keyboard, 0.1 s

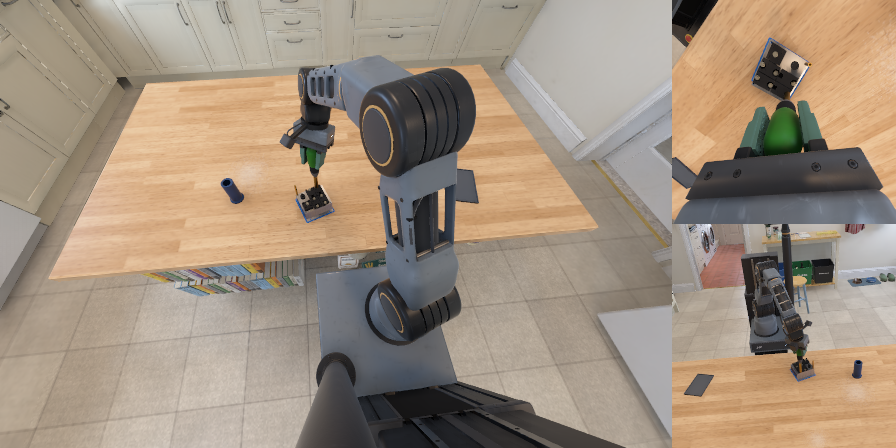R -66 480 461, -12 96 -24, -91 0 42, 34. Base. Camera 654, 0 88 47, 100 0 0

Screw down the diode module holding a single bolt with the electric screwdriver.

> r4 x34
